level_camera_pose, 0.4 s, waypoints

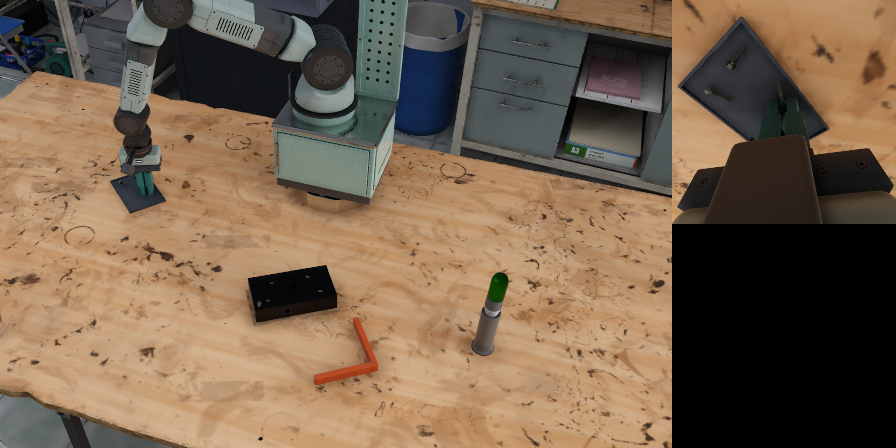R -460 1145 1432, 0 100 3, 100 0 9, 8. Camera 1161, 2 66 75, 100 -3 0
R385786608500600503600500509008

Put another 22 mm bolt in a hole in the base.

R388780601501600494599499515000
